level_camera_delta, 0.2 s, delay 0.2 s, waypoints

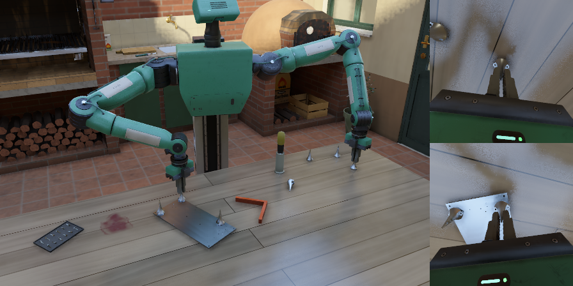R -154 810 1312, 0 100 0, 69 0 72, 7. L 647 826 1585, 0 100 0, 60 0 -80, 7. Base. Camera 1637, -1 42 91, 100 2 0

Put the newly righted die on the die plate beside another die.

R500504500502500502493 L500500500500500500493
